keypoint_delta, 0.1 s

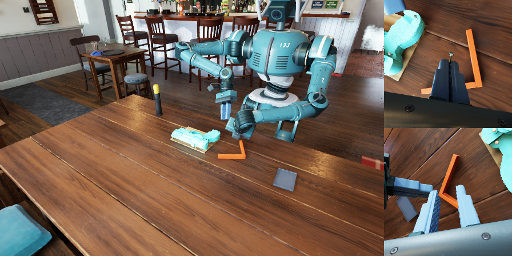R 149 509 959, -7 82 -57, -51 46 73, 24. L 190 563 881, -1 76 65, 89 31 -34, 2. Base. Camera 1443, -1 51 86, 100 3 0

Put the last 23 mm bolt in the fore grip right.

R500500500500500500500500500 L483499508497488515503493507 B500500500
